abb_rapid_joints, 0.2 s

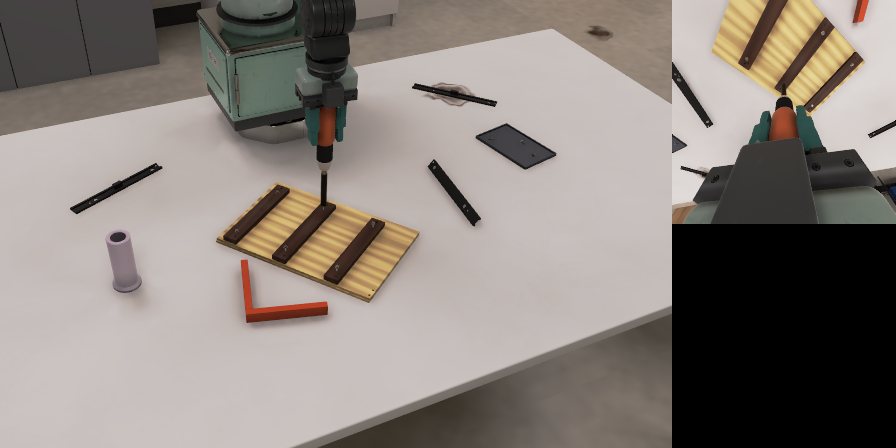R joints -2 27 -5 129 5 25 -1, 364 -42 185, -1 0 -100, -11 -99 0, 35. Camera 1382 -508 884, -70 34 -63, 42 91 2
MoveAbsJ [-2.4,27.2,-4.9,128.8,5.2,24.7,-0.5], vmax, fine, tool0;
g_MoveTo 34.9;

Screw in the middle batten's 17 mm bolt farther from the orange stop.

MoveAbsJ [-2.1,27.5,-4.6,129.1,5.5,23.9,-0.7], vmax, fine, tool0;
g_MoveTo 0.0;
